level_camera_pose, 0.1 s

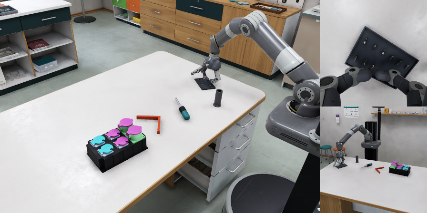R 335 889 1579, -6 100 0, -67 -4 74, 6, tips 0 -16 157, 30 125 157, 0 13 160, -30 125 156. Base. Camera 915, 1 57 82, 100 -1 0
R584722645494600500433496574006t500500500i500500500m500500500r500500500 B500500500

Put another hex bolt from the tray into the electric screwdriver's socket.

R584725645494600500435496575006t500500499m500501499
